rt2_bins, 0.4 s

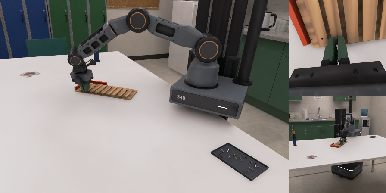R 240 -551 33, -32 -7 -94, -22 98 0, 6. Base. Camera 1028 218 469, -81 -43 -41, -48 88 3

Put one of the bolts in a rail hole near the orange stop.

0 130 128 128 128 128 128 255 128 128 128
